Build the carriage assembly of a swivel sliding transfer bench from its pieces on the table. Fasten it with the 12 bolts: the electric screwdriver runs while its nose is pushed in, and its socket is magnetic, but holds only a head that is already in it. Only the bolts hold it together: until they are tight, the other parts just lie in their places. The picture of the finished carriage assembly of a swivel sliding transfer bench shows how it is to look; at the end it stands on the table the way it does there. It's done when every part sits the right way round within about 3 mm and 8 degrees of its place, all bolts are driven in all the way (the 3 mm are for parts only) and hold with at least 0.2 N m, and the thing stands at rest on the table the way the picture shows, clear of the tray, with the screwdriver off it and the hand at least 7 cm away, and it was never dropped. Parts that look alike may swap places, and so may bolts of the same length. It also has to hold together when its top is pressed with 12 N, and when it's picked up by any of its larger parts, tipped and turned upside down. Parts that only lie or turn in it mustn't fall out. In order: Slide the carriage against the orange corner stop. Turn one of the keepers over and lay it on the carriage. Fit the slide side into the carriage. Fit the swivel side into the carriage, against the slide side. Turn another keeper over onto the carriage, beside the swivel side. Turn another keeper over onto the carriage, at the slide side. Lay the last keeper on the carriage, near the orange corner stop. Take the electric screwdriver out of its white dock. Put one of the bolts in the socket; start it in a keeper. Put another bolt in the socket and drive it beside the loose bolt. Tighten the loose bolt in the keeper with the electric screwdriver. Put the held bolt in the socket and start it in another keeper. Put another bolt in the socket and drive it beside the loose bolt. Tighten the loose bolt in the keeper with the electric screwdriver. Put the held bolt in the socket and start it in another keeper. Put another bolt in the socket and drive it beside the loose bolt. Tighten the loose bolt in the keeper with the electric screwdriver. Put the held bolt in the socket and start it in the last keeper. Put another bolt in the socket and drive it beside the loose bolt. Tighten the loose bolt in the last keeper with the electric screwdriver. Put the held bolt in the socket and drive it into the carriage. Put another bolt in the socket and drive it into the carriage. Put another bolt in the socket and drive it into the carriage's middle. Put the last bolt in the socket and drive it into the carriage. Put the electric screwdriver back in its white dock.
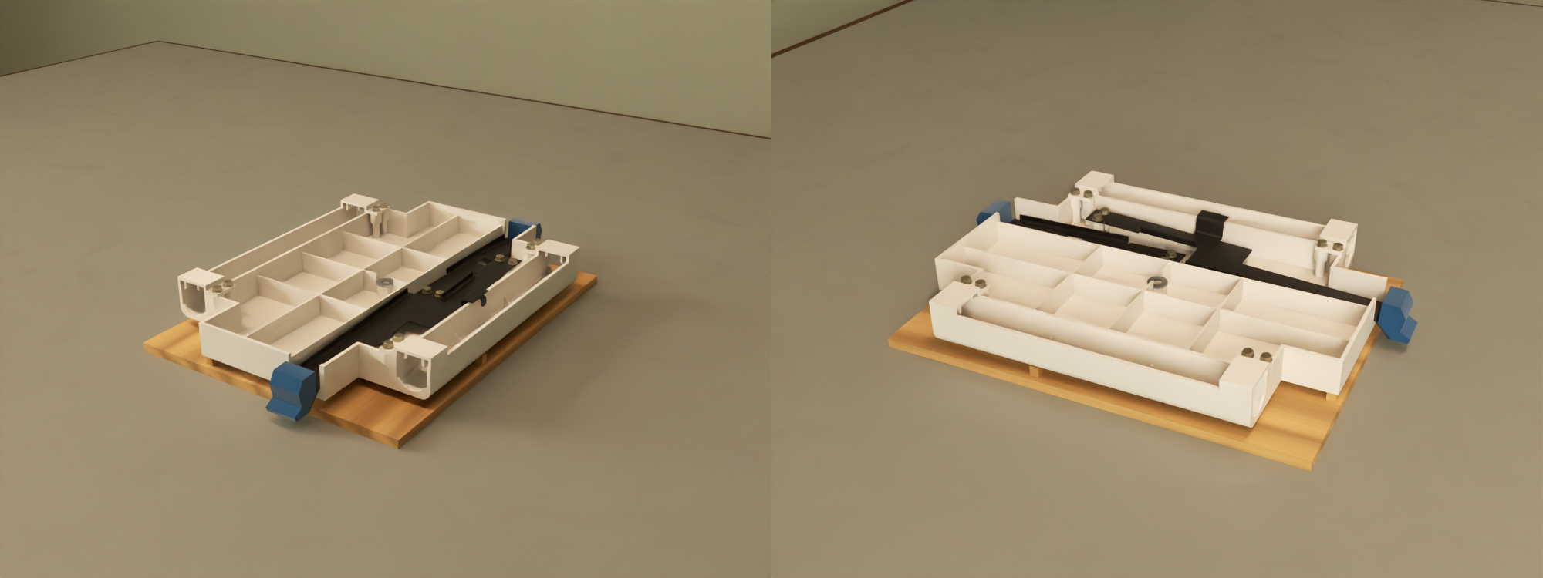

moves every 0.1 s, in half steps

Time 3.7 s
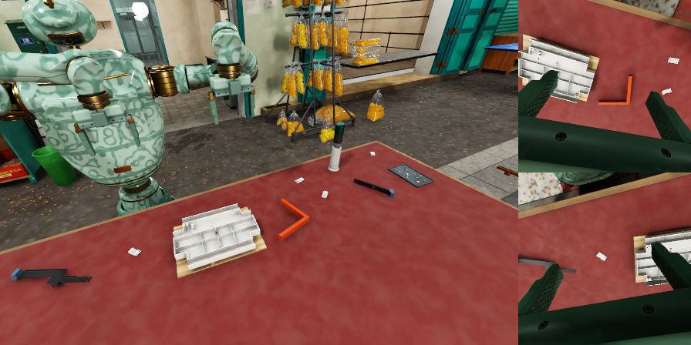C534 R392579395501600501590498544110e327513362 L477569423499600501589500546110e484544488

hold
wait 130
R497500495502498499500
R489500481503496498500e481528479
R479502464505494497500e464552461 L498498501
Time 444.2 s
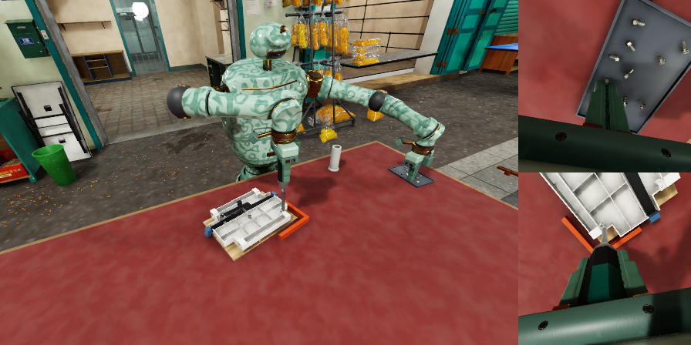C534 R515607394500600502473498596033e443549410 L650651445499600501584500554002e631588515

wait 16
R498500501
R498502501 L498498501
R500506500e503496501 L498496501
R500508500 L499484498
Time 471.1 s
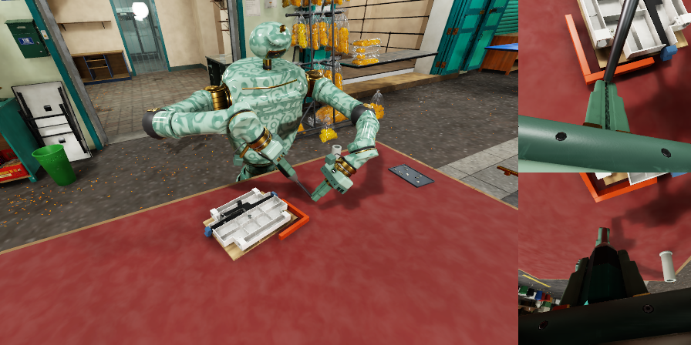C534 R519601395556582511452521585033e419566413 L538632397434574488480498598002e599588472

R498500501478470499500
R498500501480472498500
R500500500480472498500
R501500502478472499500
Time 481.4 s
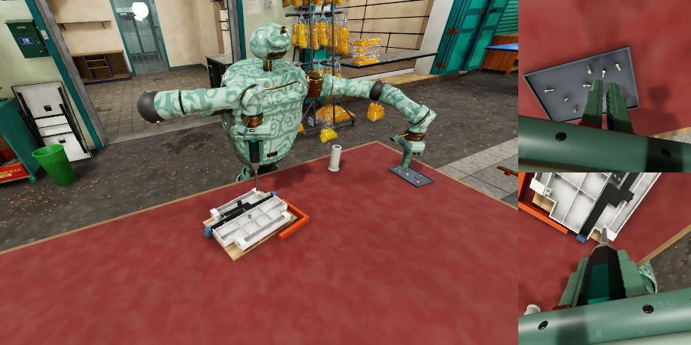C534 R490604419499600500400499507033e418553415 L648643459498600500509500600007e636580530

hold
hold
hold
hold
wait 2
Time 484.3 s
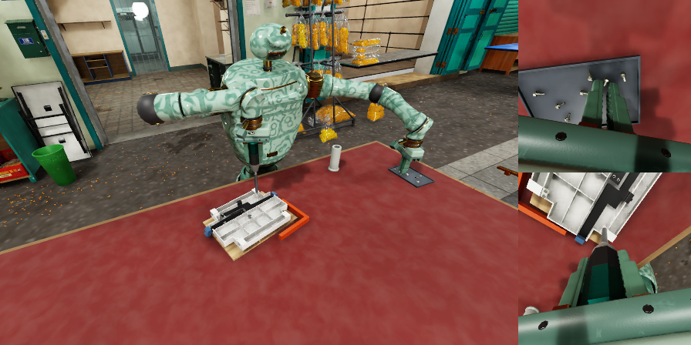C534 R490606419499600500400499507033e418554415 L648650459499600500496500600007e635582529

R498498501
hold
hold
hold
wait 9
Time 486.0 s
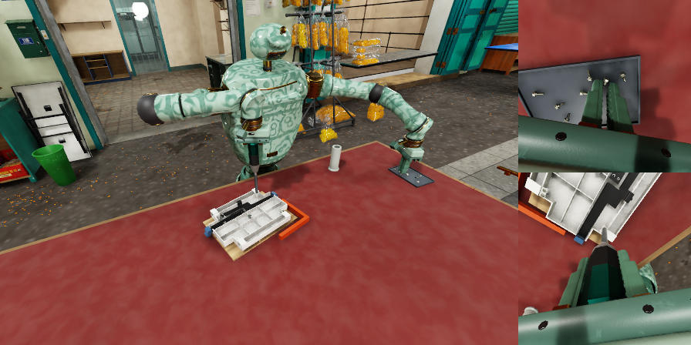C534 R490607420499600500400499507033e418555415 L648651459499600500496500600007e635583529

R498500501
R498498501 L500500500500500500503
L500500500500500500503
R497498499 L500500500500500500490
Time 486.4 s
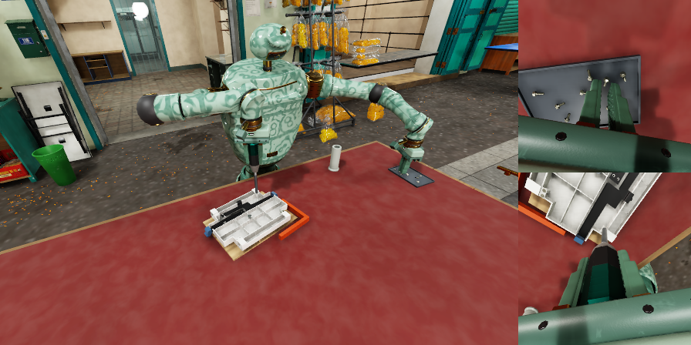C534 R489607420499600500400499507033e418555415 L648651459499600500496500600010e635583529

R499500498
R501500497
R502500499
R503500501498500501500
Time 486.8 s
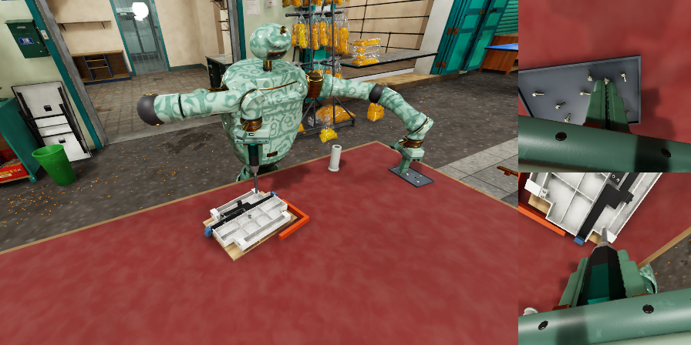C534 R489607419499600500400499507033e418555415 L648651459499600500496500600002e635583529

hold
R502502503
hold
R499500503
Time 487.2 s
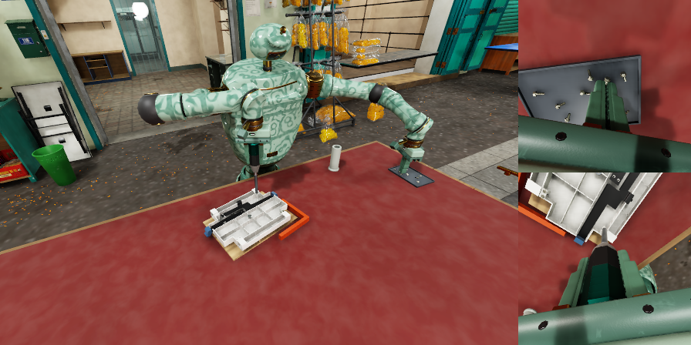C534 R490607419498600499400498507033e419555415 L648651459499600500496500600002e635583529

R498500501
R496500500
R497500499
hold
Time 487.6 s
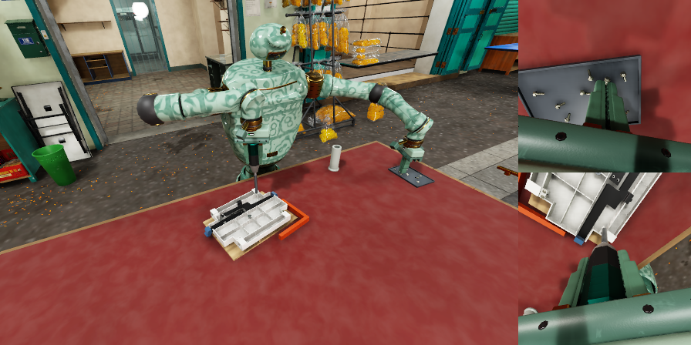C534 R489607419499600500400499507033e418555415 L648651459499600500496500600002e635583529

hold
R501500502
hold
hold
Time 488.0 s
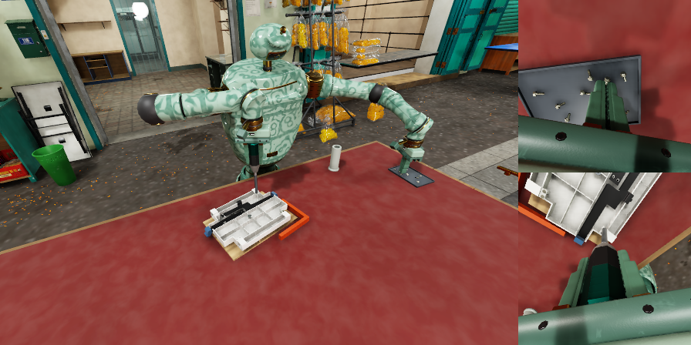C534 R490607419498600499400498507033e418555415 L648651459499600500496500600002e635583529

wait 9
R501498502
R501496502
R501494502
R501494502
R501496502
hold
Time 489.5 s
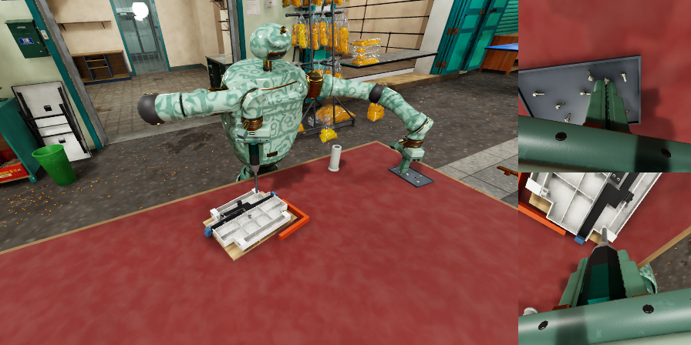C534 R490607420498600500400498507033e418555415 L648651459499600500496500600002e635583529

hold
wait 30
R498498501
R498500501
hold
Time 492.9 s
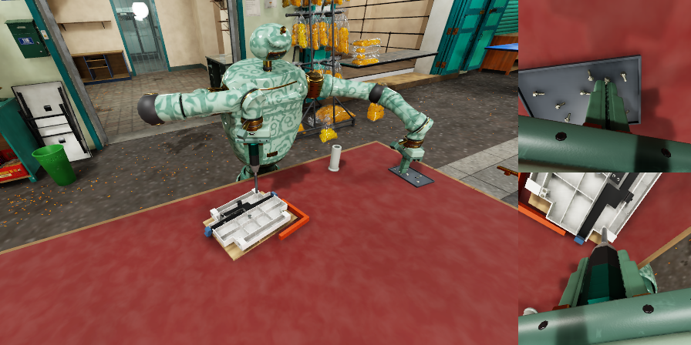C534 R490607420498600500400498507033e418555415 L648651459499600500496500600002e635583529

R501500502
R500500500
hold
R499498498
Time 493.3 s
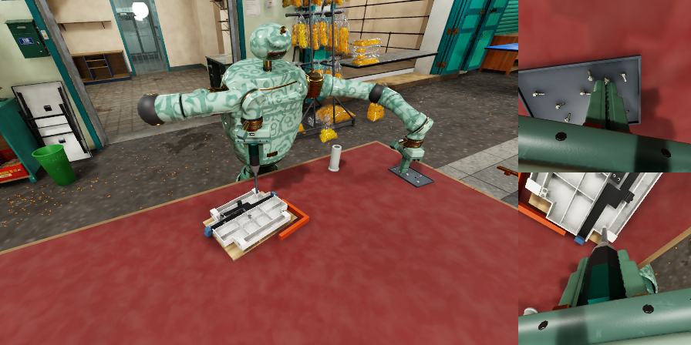C534 R490608419499600500400499507033e418555415 L648651459499600500496500600002e635583529

hold
R502498499
R501498502
hold
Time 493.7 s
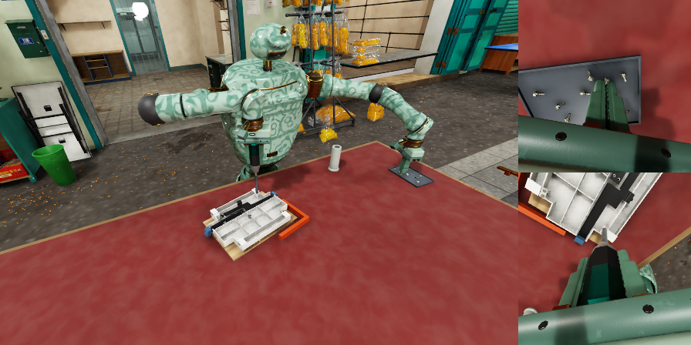C534 R490608419498600500400498507033e419555415 L648651459499600500496500600002e635583529

R500498504
R498498504
hold
R497498502
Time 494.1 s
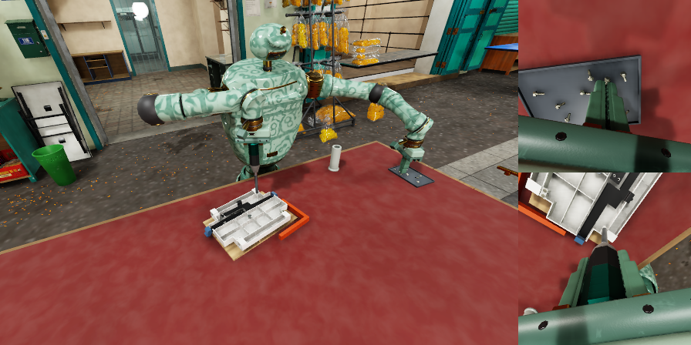C534 R490608420499600499400499507033e418555415 L648651459499600500496500600002e635583529

hold
R497498499
hold
R500498500
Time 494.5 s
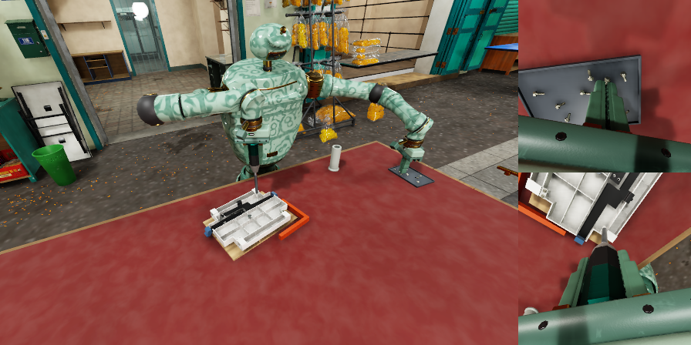C534 R490608419499600500400499507033e418555415 L648651459499600500496500600002e635583529

hold
R501496502
hold
R498496501
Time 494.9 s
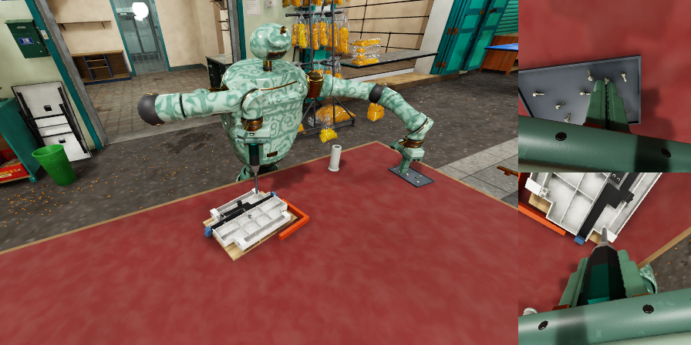C534 R490607420498600499400498507033e418555415 L648651459499600500496500600002e635583529

R498496501
hold
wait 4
R501500502
hold
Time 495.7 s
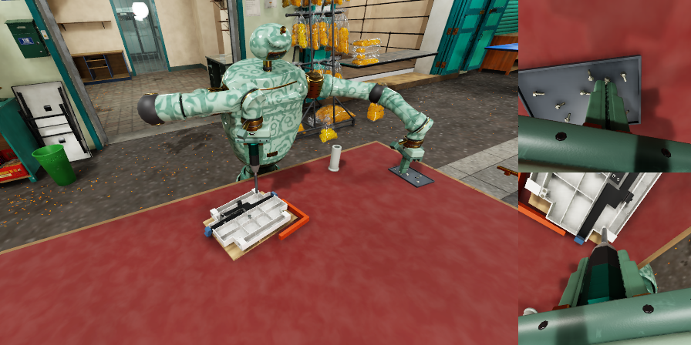C534 R490607420498600499400498507033e418555415 L648651459499600500496500600002e635583529

R500502500
hold
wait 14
R498502501
R498504501
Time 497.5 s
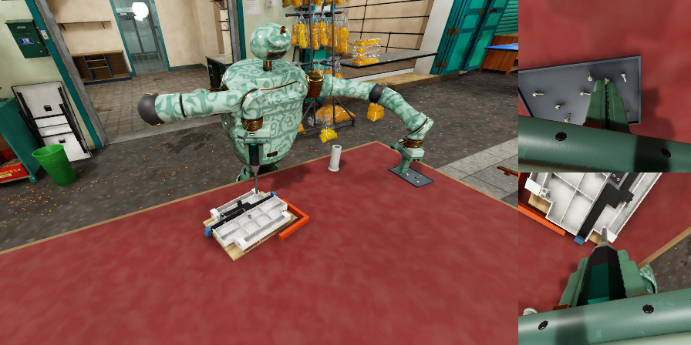C534 R490608420498600500400498507033e418555415 L648651459499600500496500600002e635583529

R498506501
R501506502 L500498500
L500484500e500486500
L499468498
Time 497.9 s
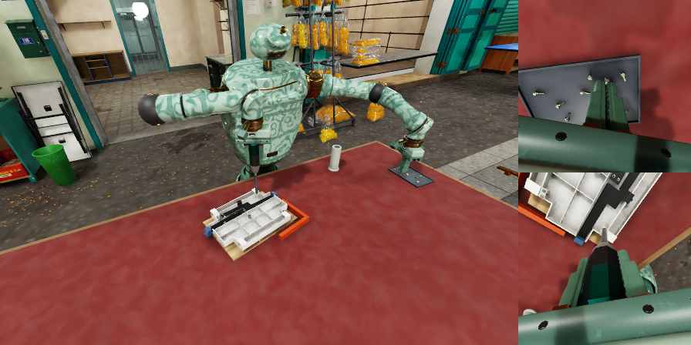C534 R490608420498600499400498507033e419555415 L648649459499600500496500600002e635581529

L483462494499500503500
L461470488501500506500
L436474477502502511500
R498504501 L414478471502502515500
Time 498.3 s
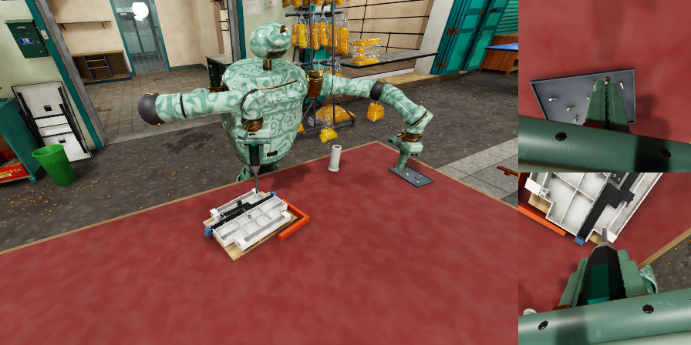C534 R490608420498600499400498507033e419555415 L640642456494600500496500600002e635579527

L403482468503502517500
L400482463501502518500
L405484463501502518500
L408486465501502518500
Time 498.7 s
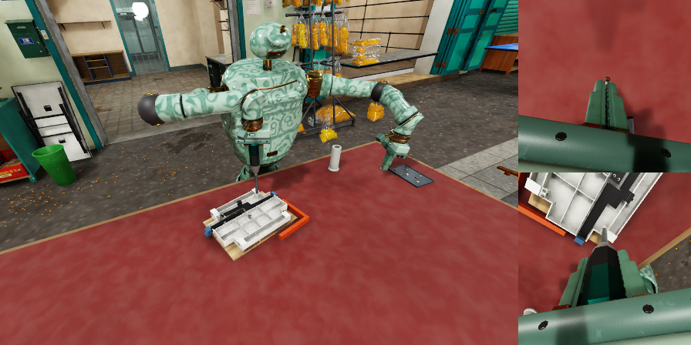C534 R490608420498600499400499507033e418555415 L619639448482598502498498600002e634579519

L408488465500502516500
L406488464500502516500
L406488464501502518500
L405488463501502518500
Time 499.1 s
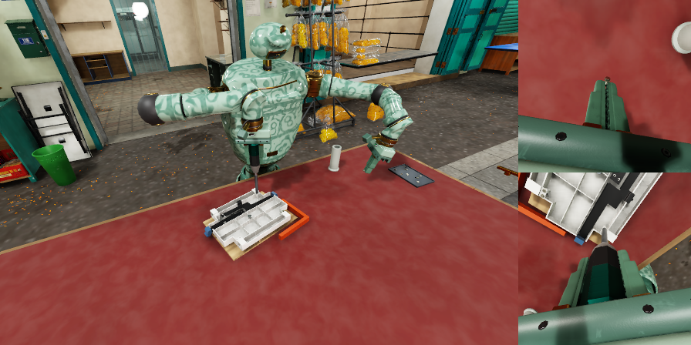C534 R490608420498600499400499507033e418555415 L598636440469595503500497600002e631580508

L406486464500502516500
L403486464498502517500
L403486464498502517500
L405486463500502516500
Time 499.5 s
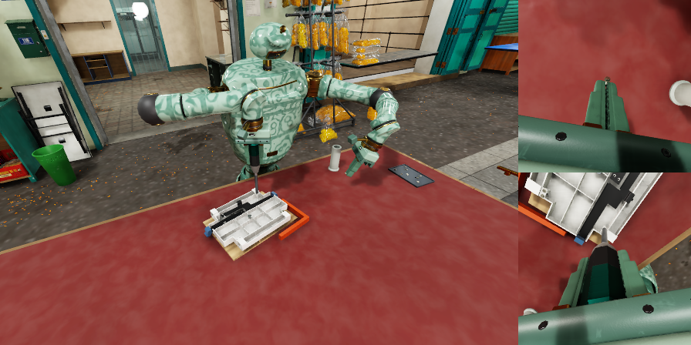C534 R490608420498600499400499507033e418555415 L576633432458591504502497600002e625581497

L405486463501502518500
L406486464499500519500
L405484463498500517500
L405484460498502517500
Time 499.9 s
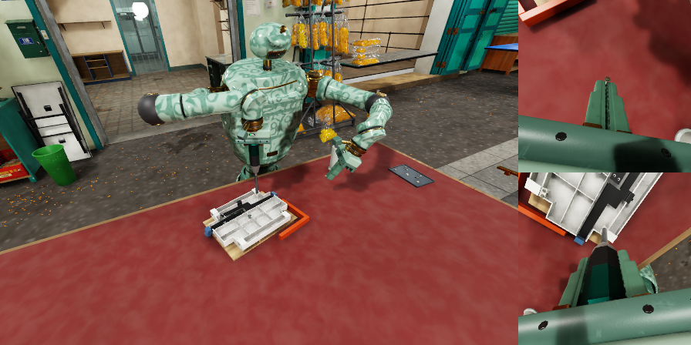C534 R490608420498600499400498507033e418555415 L555630423446584505503497600002e616583485

L407486463500502516500
L407486466500500516500
L410484469498500517500
L411484470498500517500
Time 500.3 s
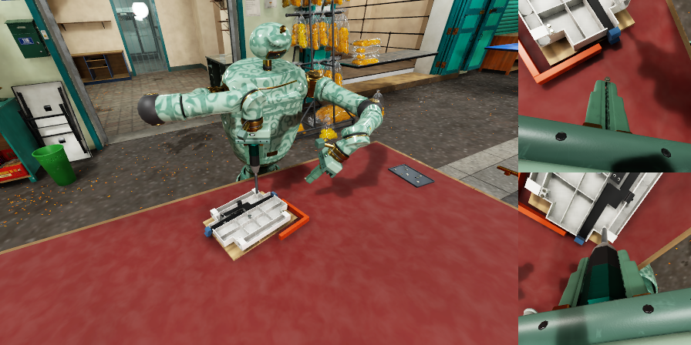C534 R490608420499600499400499507033e418555415 L534627415436577506505497600002e605586475

L413486469497500515500
L411488470497502515500
L429506476500500512500
L452532484500500507500
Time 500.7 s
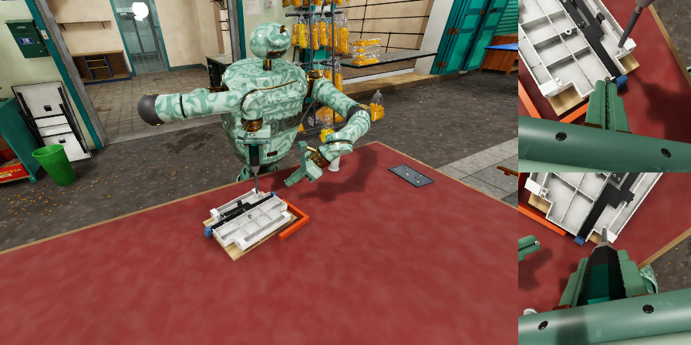C534 R490608420499600499400499507033e418555415 L516625409429570507507497600002e592588468

L470550492
L477558497498498501500
L484552500
L490540499
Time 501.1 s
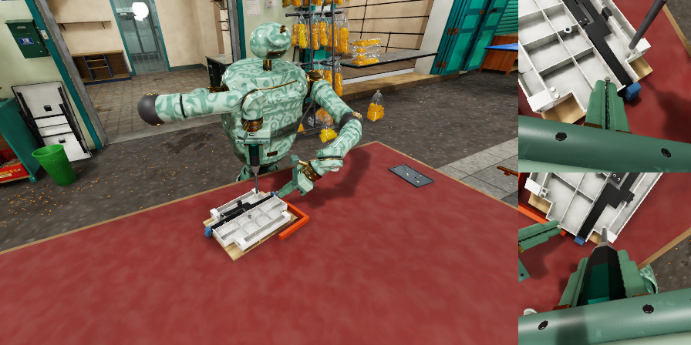C534 R490608420499600499400499507033e418555415 L510637408427568506506498600002e586595467

L496528500
L499518503
L501512502
L503510501
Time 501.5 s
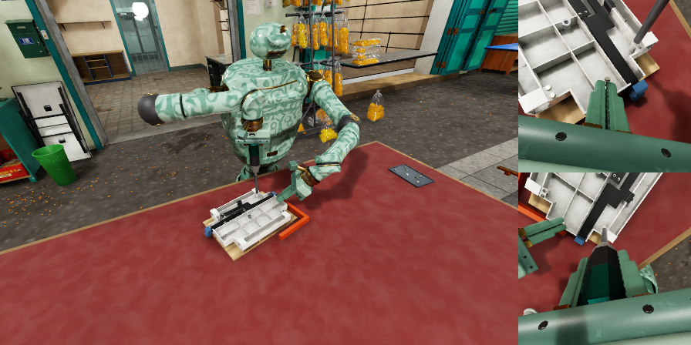C534 R490608420499600499400499507033e418555415 L509641408427568506506498600002e585598467

hold
hold
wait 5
R498506501
hold
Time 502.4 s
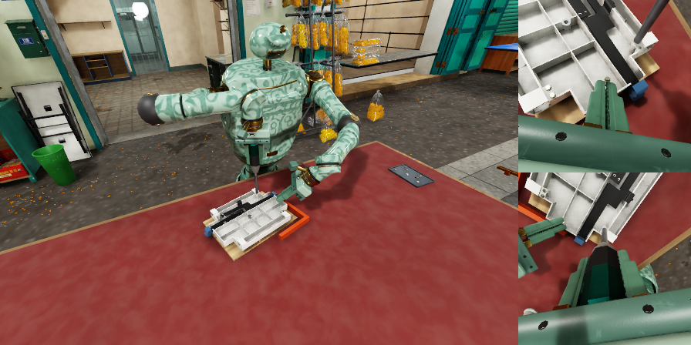C534 R490608420499600499400499507033e418555415 L509641408427568506506498600002e585598467

hold
hold
hold
hold
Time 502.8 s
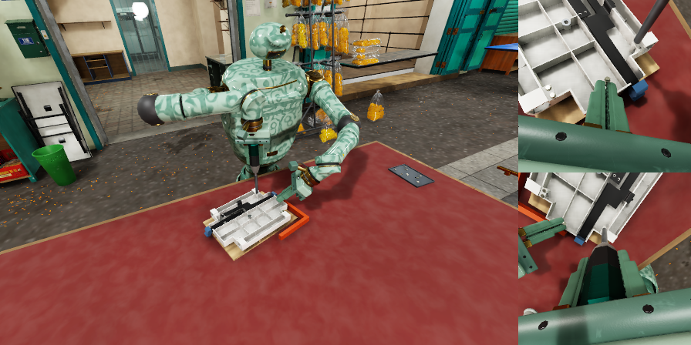C534 R490608420499600499400499507033e418555415 L509641408427568506506498600002e585598467

hold
hold
hold
hold
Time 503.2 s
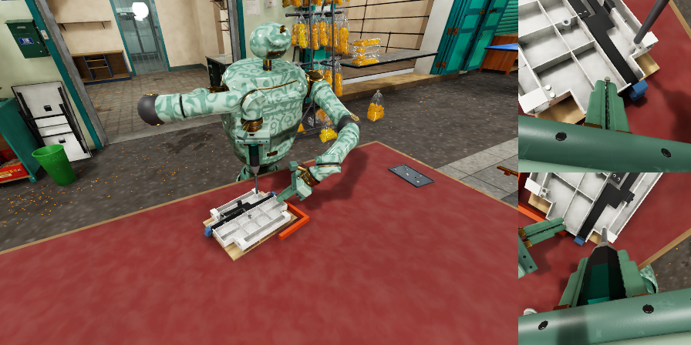C534 R490608420499600499400499507033e418555415 L509641408427568506506498600002e585598467

hold
hold
hold
hold
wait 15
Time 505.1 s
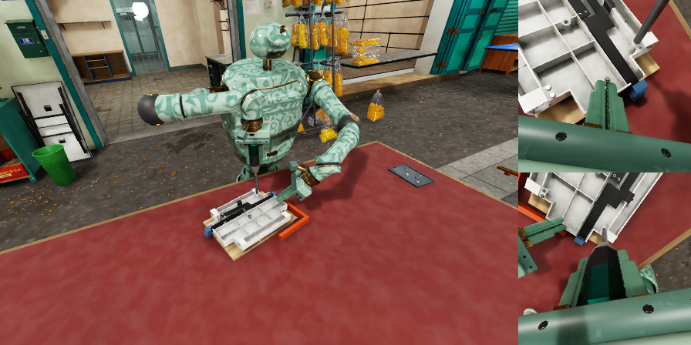C534 R490608420499600499400499507033e418555415 L510641408427568506506498600002e585598468

hold
hold
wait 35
R500504500
R500500500
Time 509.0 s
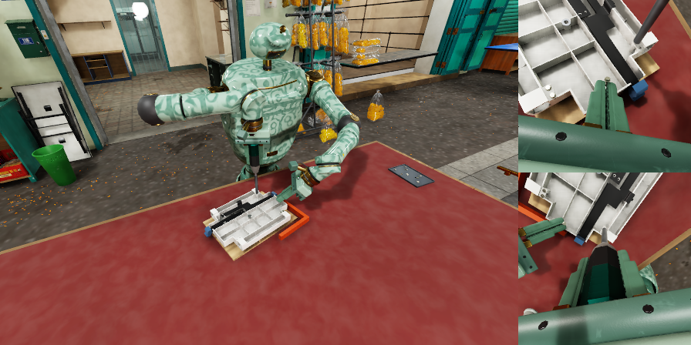C534 R490608420499600499400499507033e418555415 L510641408427568506506498600002e585598468

R500494500
R500480500
R500464500
R501458502 L501504502
